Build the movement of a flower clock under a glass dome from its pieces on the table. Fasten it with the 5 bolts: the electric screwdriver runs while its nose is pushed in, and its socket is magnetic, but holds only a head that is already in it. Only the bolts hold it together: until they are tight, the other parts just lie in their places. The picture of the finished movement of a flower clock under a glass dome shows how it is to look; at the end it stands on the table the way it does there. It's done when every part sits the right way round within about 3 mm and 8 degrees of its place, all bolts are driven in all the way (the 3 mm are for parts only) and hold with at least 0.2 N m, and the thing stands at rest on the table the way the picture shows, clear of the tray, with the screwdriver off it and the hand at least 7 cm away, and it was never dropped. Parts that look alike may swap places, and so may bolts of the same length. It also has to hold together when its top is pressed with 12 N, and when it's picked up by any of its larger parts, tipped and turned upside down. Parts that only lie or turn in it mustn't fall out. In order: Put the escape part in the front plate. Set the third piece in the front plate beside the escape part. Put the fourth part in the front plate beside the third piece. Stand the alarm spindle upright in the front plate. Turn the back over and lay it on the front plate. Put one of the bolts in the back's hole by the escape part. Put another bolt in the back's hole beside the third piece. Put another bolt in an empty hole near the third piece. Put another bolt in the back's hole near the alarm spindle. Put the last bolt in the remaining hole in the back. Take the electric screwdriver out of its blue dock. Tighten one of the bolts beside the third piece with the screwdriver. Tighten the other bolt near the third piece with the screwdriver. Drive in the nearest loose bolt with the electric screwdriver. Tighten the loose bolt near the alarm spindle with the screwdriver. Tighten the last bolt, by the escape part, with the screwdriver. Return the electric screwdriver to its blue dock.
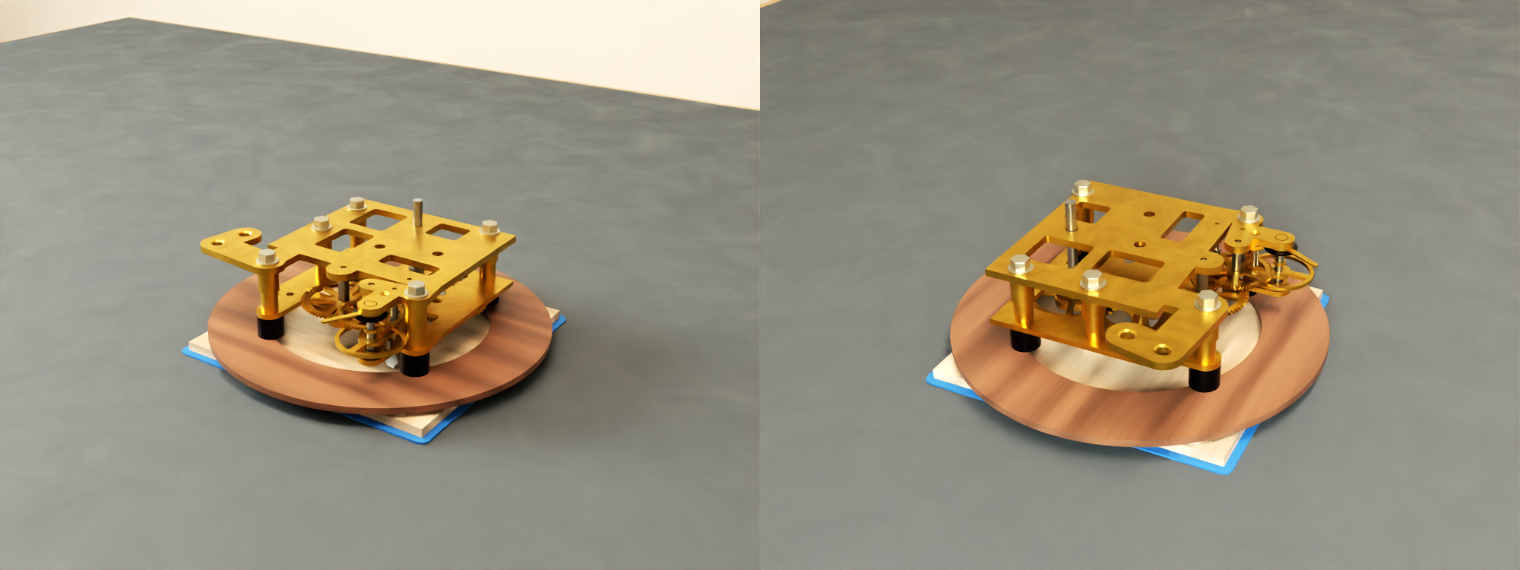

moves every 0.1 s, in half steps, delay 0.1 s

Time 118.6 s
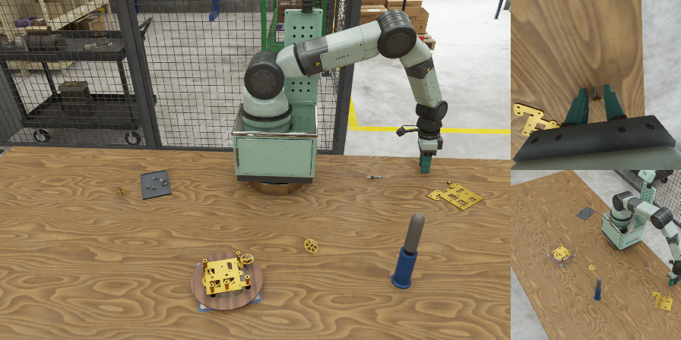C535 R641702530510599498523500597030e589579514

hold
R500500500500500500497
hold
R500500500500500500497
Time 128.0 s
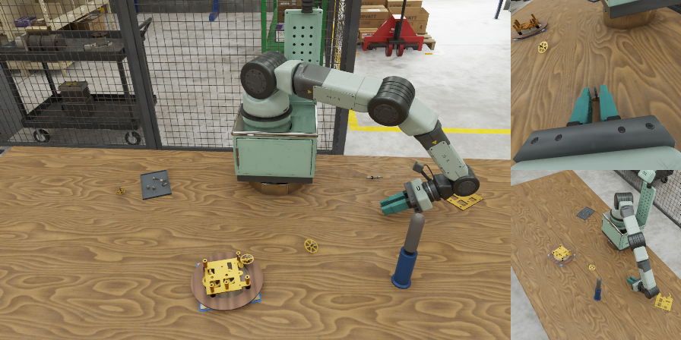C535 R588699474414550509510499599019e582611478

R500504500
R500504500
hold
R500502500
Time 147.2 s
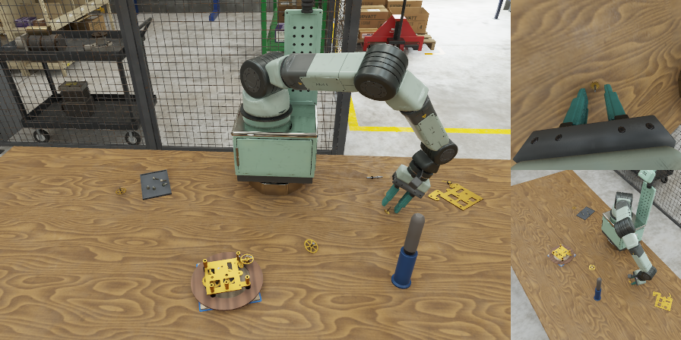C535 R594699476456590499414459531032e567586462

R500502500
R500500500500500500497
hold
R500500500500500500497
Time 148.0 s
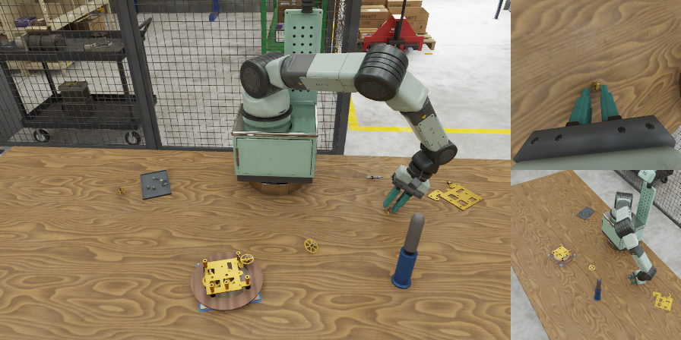C535 R594700476456590499414459531020e567586462

hold
R500500500500500500497
hold
R500500500500500500497
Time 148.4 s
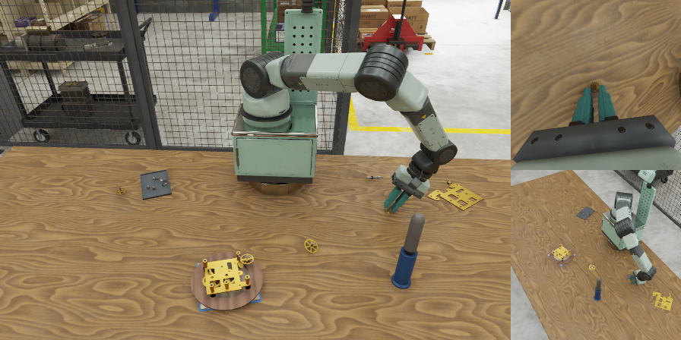C535 R594700476456590499414459531014e567586462

hold
R500500500500500500497
hold
R500500500500500500497
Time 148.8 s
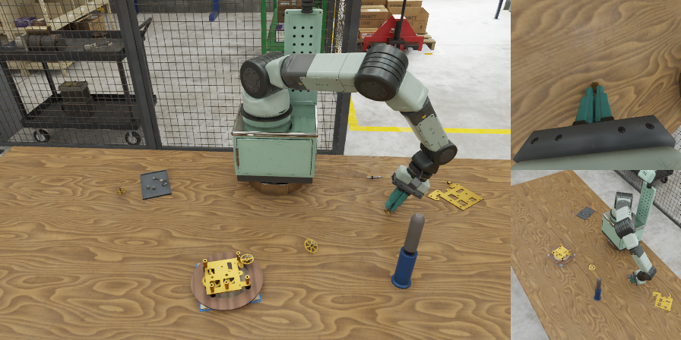C535 R594700476456590499414459531007e567586462

hold
hold
hold
hold
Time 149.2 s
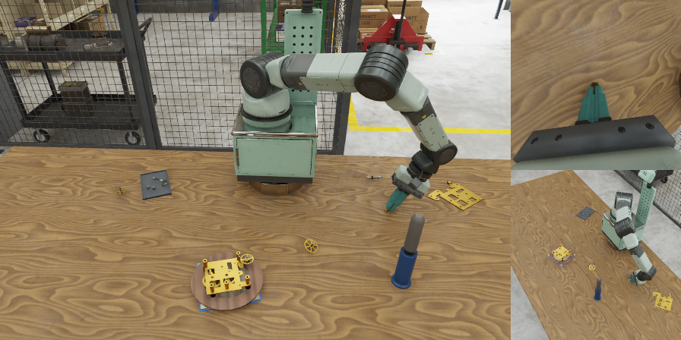C535 R594700476456590499414459531002e567586462

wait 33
R500498500
R500490500
R500478500
R497464497500502500500
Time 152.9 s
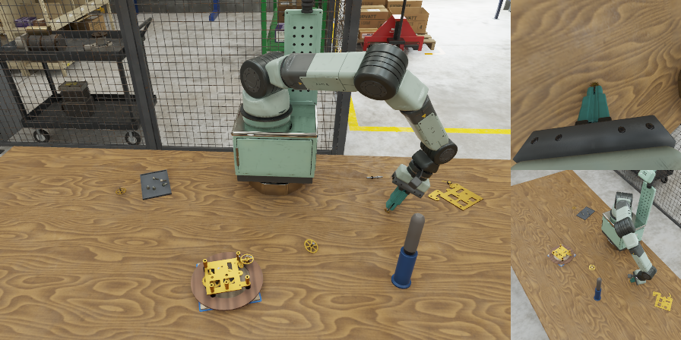C535 R594697476456590499414459531002e567584462

R493454496499508501500
R480456492497516500500
R469464489497526500500
R460474484497534500500
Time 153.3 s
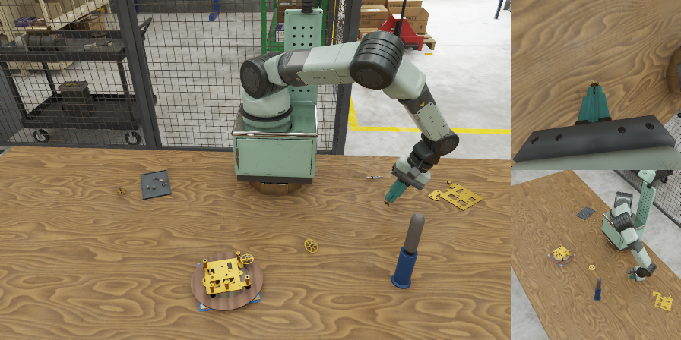C535 R590689474457590502418460541002e562576461

R456478482494538500500
R454484481494538500500
R454488481494538500500
R452490481494540500500
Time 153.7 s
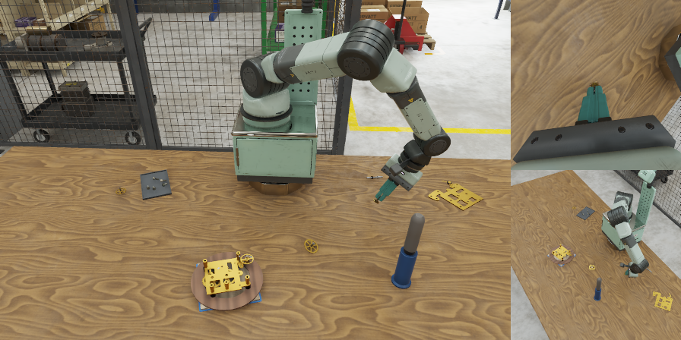C535 R581685470459590511433462564002e553570457

R453490482494538500500
R454490481494538500500e456478482
R456490479493540502500
R454492481493540502500
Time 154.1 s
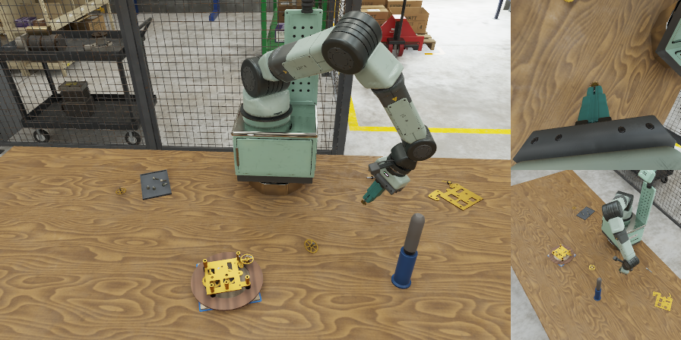C535 R571683466462591518454465582002e544565454

R454494481493538502500
R456494479494538500500
R456492479493538502500
R456494479493538502500
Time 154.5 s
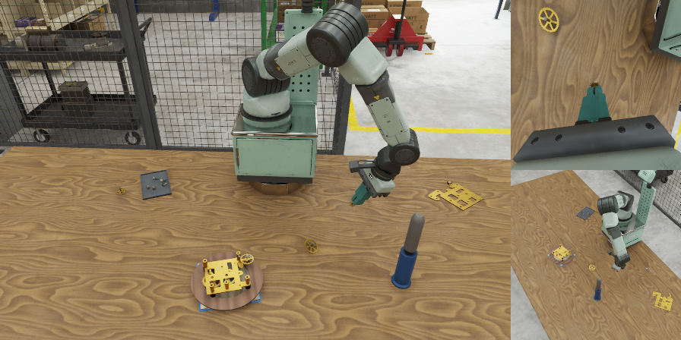C535 R562682462468592523479469593002e536560453

R457496481493538502500
R452496478493540502500
R454494481493538502500
R456494479494538503500
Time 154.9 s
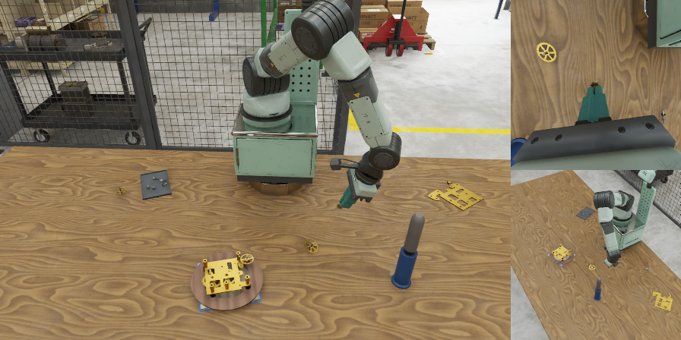C535 R554681459473593526503474596002e530557452

R456494479494538503500
R454496478493538502500
R454496478493540502500
R454494478493540502500
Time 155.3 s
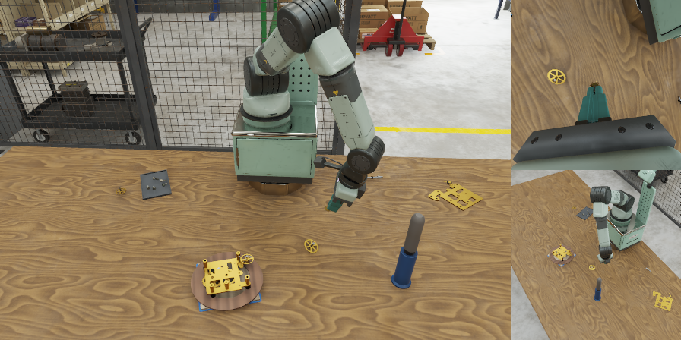C535 R543680454480594529534479592002e520552452

R456494477493538502500
R454494478492538503500
R457496478493538504500
R454496478493540504500
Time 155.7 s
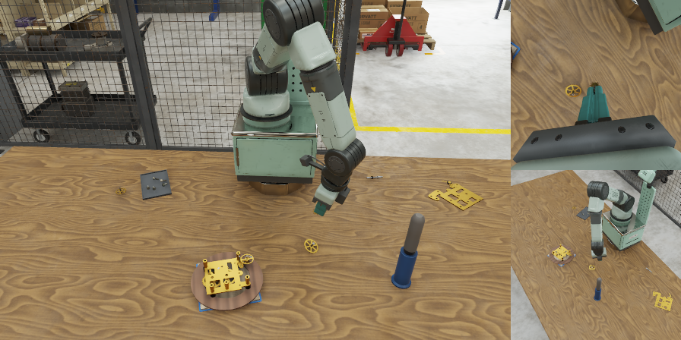C535 R534679449486595528558485580002e514549453

R456496477493538502500
R454496478493538502500
R454496478493538502500
R454496478493538504500
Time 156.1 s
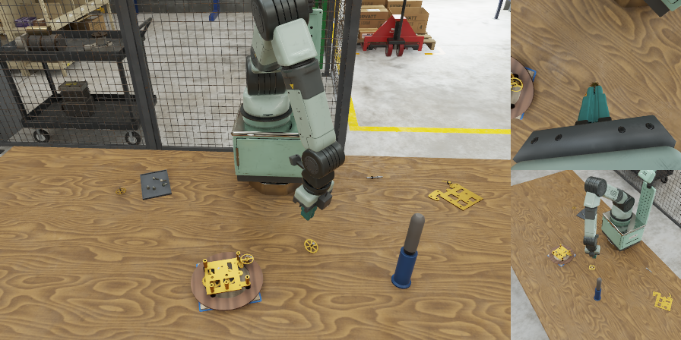C535 R526678445492596527576489564002e508548454

R454496475493538504500
R454496475493538504500
R453496477492540503500
R453498477492540503500
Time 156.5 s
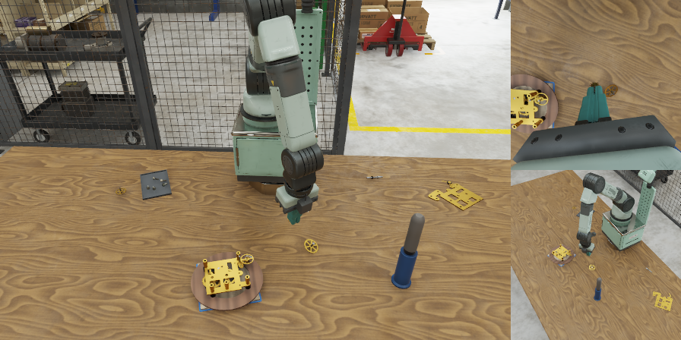C535 R515677439497597522593494537002e501545456

R453498477492538503500
R454498475492538503500
R453498474493538504500
R453498474493538504500
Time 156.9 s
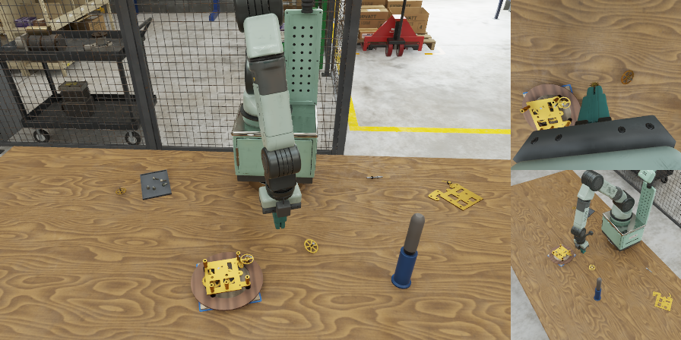C535 R505677434500598517599498510002e496545457

R454498475492538503500
R452500475492540503500
R453502477494538503500
R456502477493538504500
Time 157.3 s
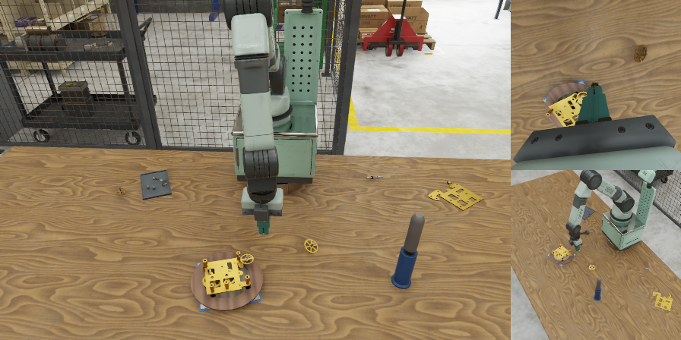C535 R495677429502599512598500482002e492545457

R454500475492538503500
R453500474492538503500
R452502475492538503500
R457504478493536504500
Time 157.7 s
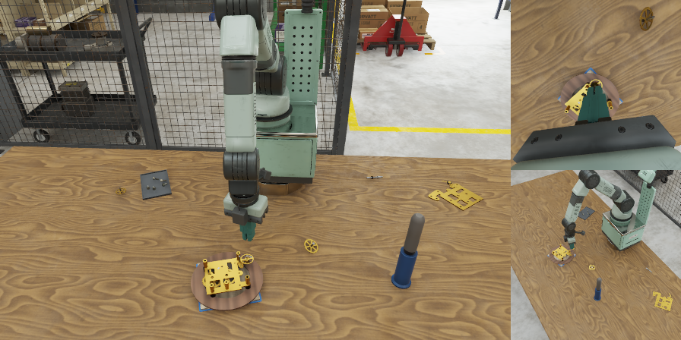C535 R486677423502600505589500455002e488546457

R460506481493532504500
R466508484494526503500
R471510486494522503500
R480516489496516501500
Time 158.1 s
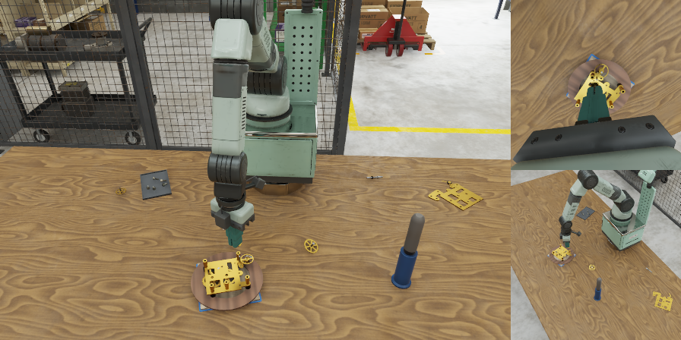C535 R478679420501600501578500438002e486547456

R489520495499510501500
R494518497
R499516499
R500512500
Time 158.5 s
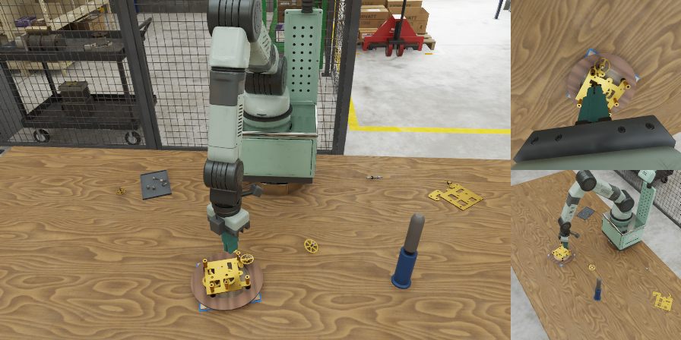C535 R476682419500600500575500434002e486550454

R500508500
R500504500
hold
hold
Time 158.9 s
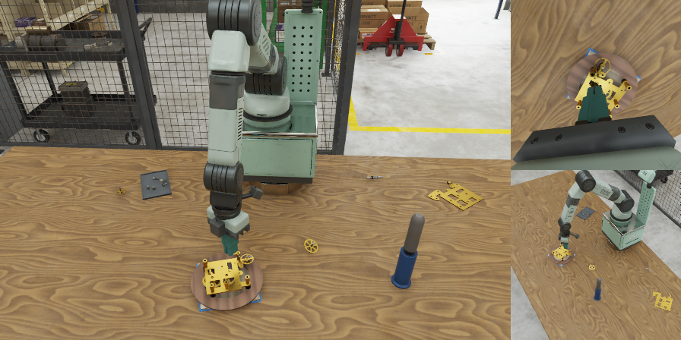C535 R476684419500600500576500435002e485551453

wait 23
R500506500
R500514500
R499520501
R497524500
R497524500
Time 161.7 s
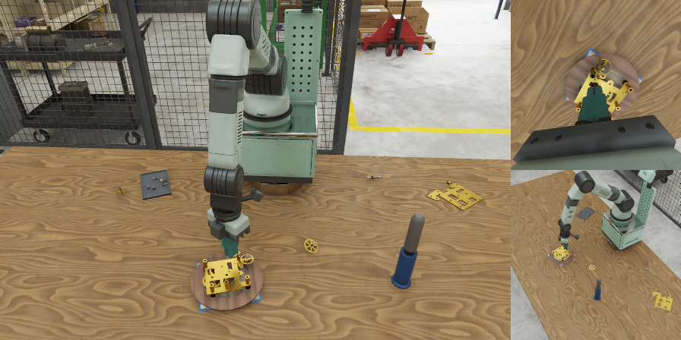C535 R476687419500600500576500435002e485554451

R500520500
R500512500
R500510500
R500508500
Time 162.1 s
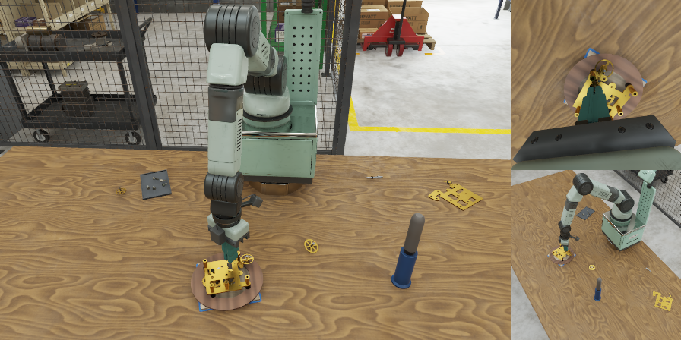C535 R476690419500600500576500435002e484556449

hold
R500502500
hold
hold
hold
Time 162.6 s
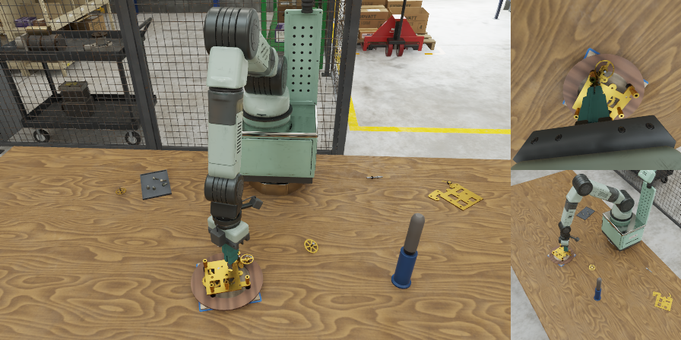C535 R476691419500600500576500435002e484557449

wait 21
R500502500
R500504500
R500504500
R500504500
R500504500
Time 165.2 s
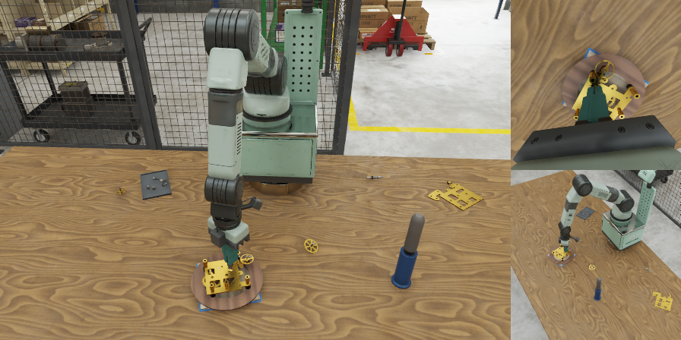C535 R476692419500600500576500435002e484558448

hold
R500502500
hold
R503502500
hold
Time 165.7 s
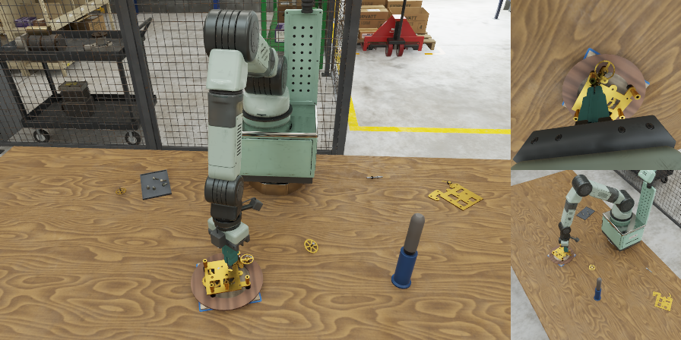C535 R476693419500600500576500435002e484558448

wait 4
R501500501
hold
R500502500
hold
R500502500
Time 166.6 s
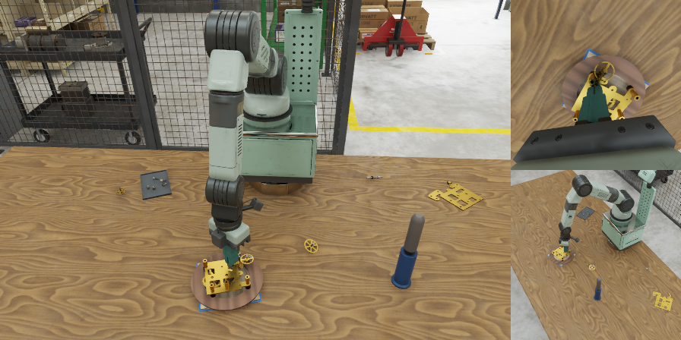C535 R476693419500600500576500435002e484558448

R499502499
hold
R500502500
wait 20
R500500500496498499500
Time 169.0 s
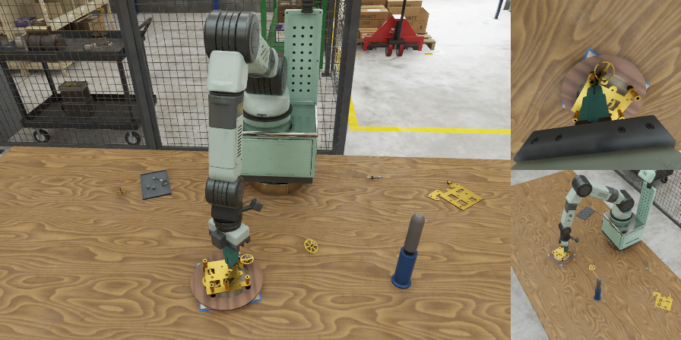C535 R476693419500600500576500435002e484558448

R500500500484500499500
R500500500480500500500
hold
hold
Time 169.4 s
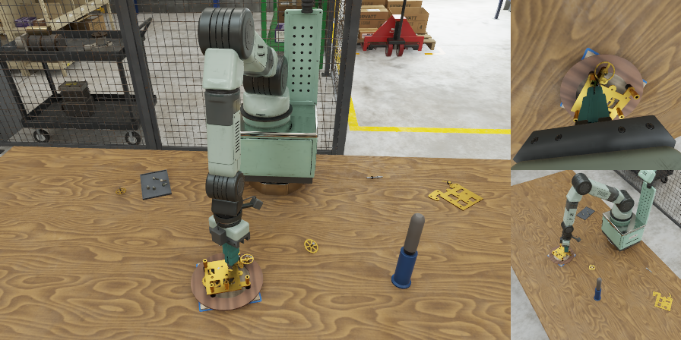C535 R476693419500600491576494435002e481557450

R499500499499500499500
R499500499499500499507
hold
hold
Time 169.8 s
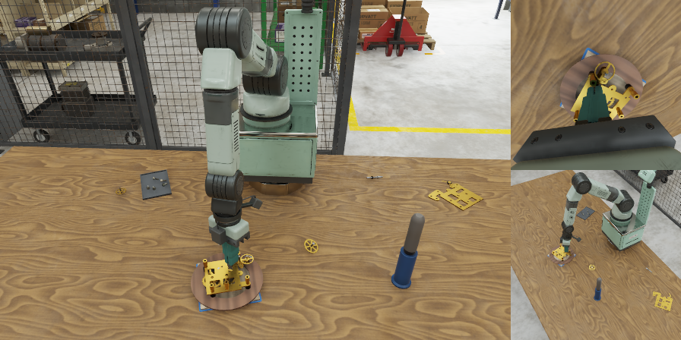C535 R476693419501600490576493435006e480557450

hold
R500498500
R500492500
R501484501
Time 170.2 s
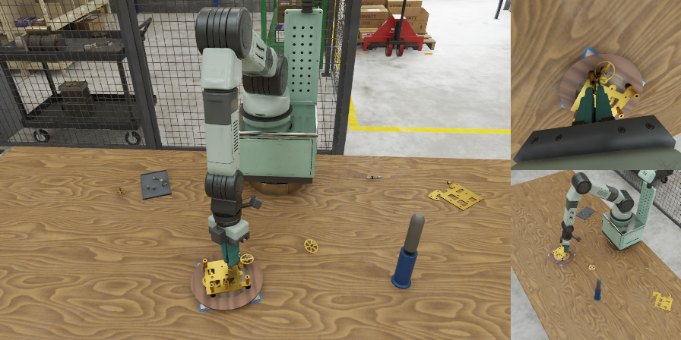C535 R476692419501599490576493435008e480556450

R501474501
R501468501
R501466501
R500468503500500500532
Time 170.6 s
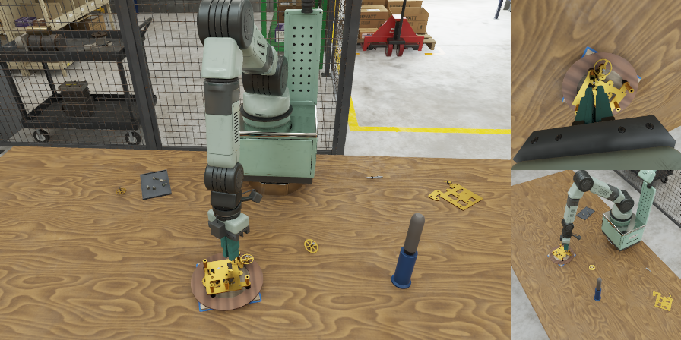C535 R476686419501599490576493435008e481552454

R499472501
R499480501
hold
hold
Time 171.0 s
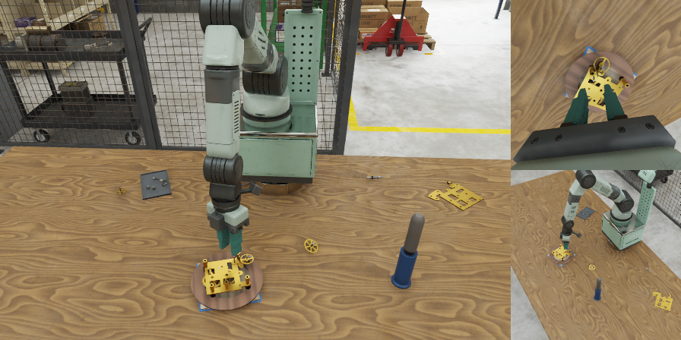C535 R476682419501599490576493435038e482548456

hold
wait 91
R500494500
R500486500
R510480501503500500500
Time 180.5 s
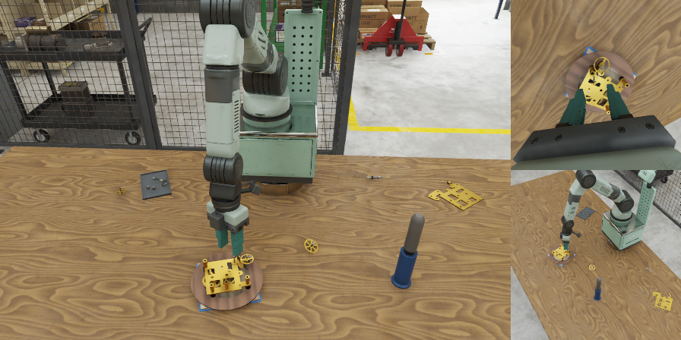C535 R476681419501599490576493435040e482547457

R526476505507502498500
R544478509513502498500
R561484515518504501500
R578490517523504502506e573498490
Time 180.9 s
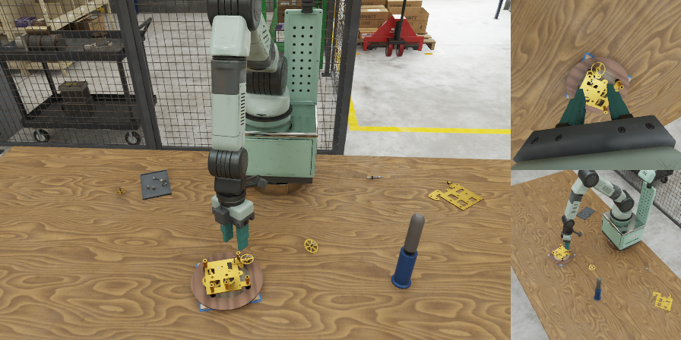C535 R483677421501600496575496434040e491544458

R591496521526506508500
R595502523526506514500
R597504521523504519500
R595504520519504521500
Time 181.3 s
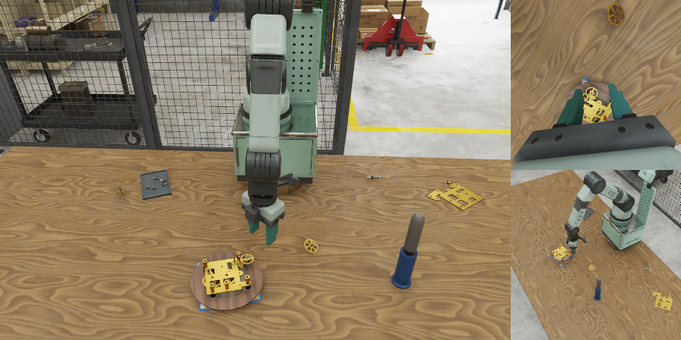C535 R501676425494599514572514432046e512547455

R596506518515504525500
R595510517510504527500
R591514516506504528500
R581516514503504525500e591538516
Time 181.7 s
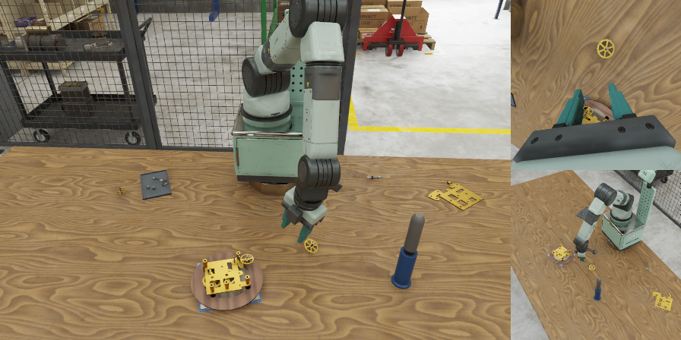C535 R521678429477595524566533432046e536553458

R572520514500502523500
R550524512499502518500
R528532511499500513500
R509532508
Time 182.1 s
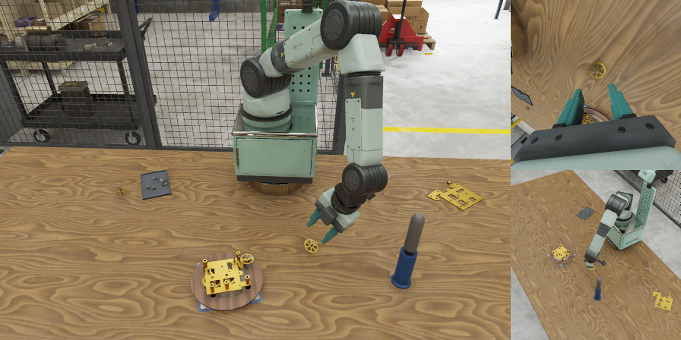C535 R534682432463590524558543431046e550561460

R497528509499500501500
R494518506
R493514504
R496508501
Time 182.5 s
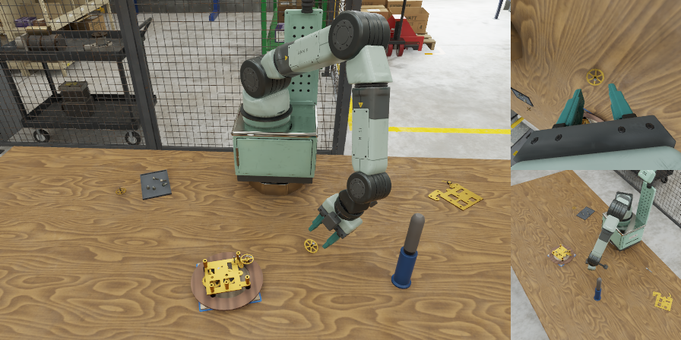C535 R534688433462589524558543431046e551564459

hold
hold
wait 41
R500500500500500500497
R499506501500500500508
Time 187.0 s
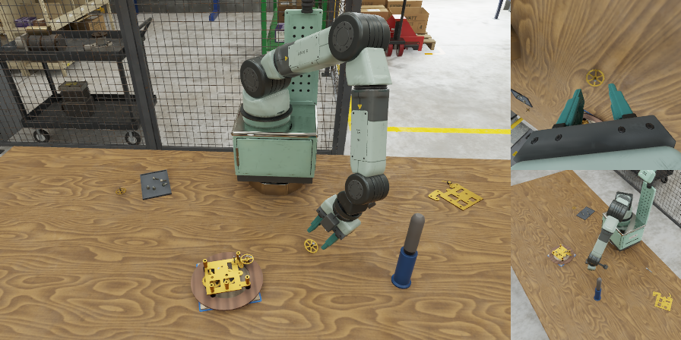C535 R533688433462589524558543431046e551564459

R494514503500498500500
R490524504501498501497
R487530507
R487530507501498499500
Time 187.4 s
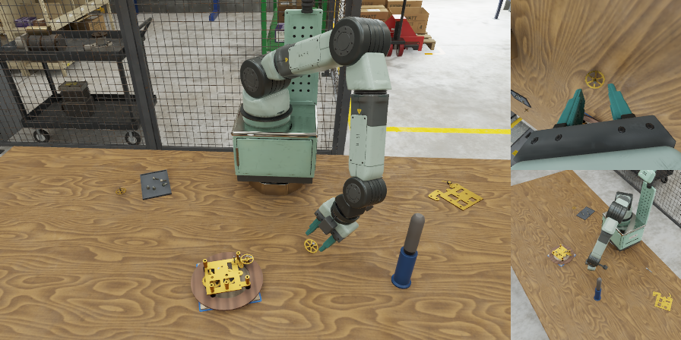C535 R532692434461589524558544431044e552566458

R489528509501498499508
R490522507500500500500
R493516504500500500497
R494512503
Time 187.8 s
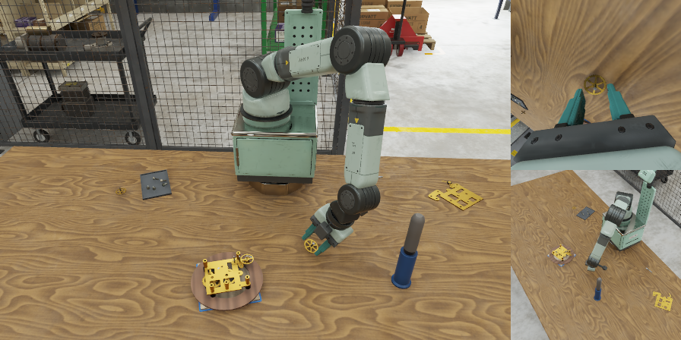C535 R530698436462589524559544432042e552571455

R496508501
R496506501500500500497
hold
R499502501500500500497
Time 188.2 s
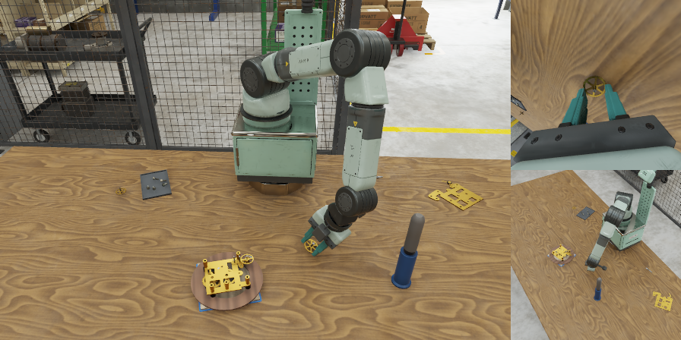C535 R529699436462589524559544432034e552572455

hold
R500500500500500500497
hold
R500500500499500501497
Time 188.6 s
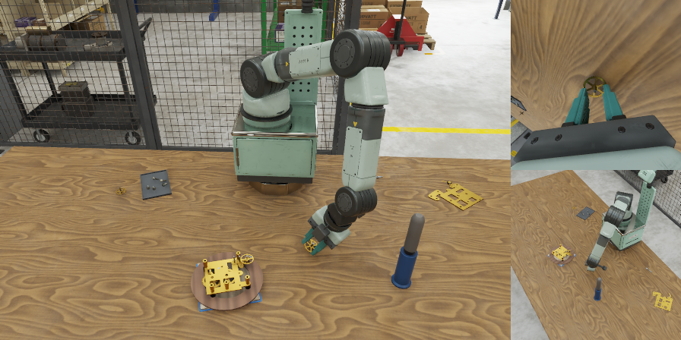C535 R529699436462589524559544432028e552572455

hold
R500500500500500500497
hold
R500500500500500500497
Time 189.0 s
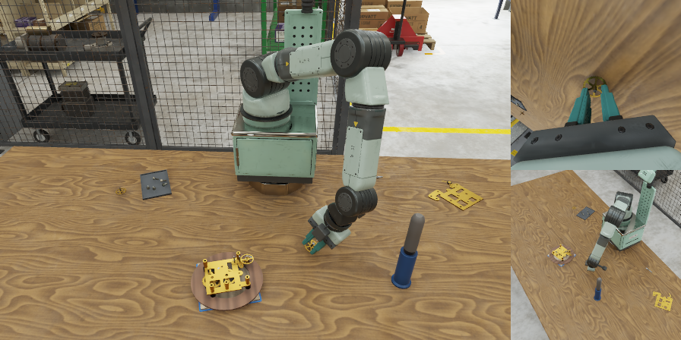C535 R529699436461589524559544432022e552572455

hold
R500500500500500500497
hold
R500500500500500500497
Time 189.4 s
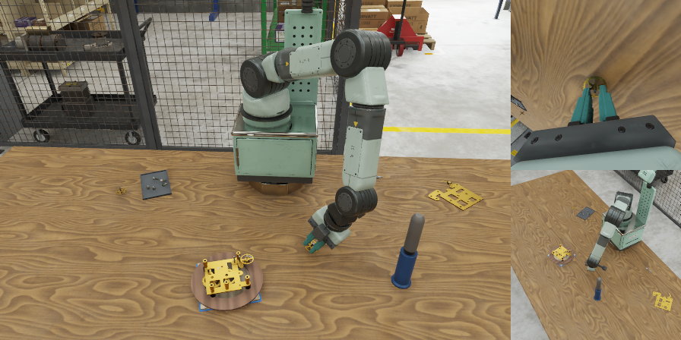C535 R529699436461589524559544432016e552572455

hold
R500500500500500500497
hold
R500500500500500500497
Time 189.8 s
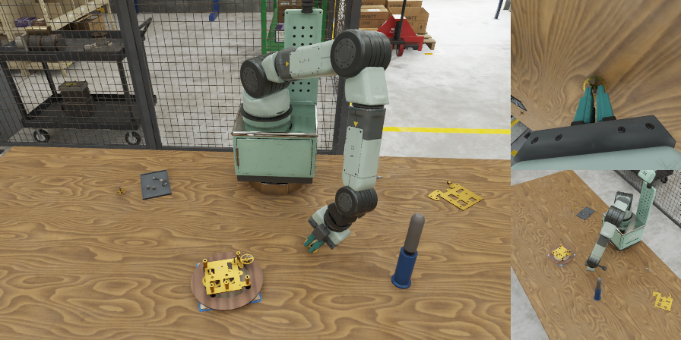C535 R529699436461589524559544432010e552572455

hold
R500500500500500500497
hold
hold
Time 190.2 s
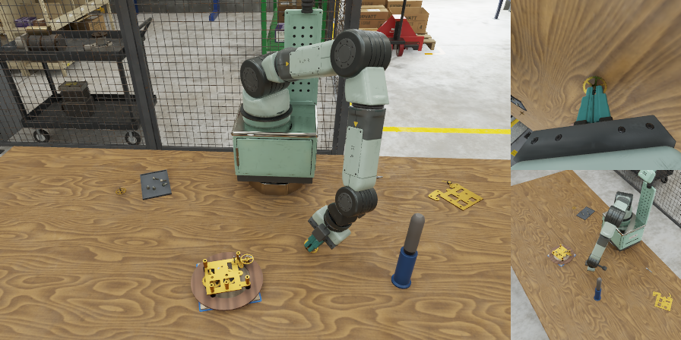C535 R529699436461589524559544432004e552572455

R500500500500500500508
hold
hold
hold
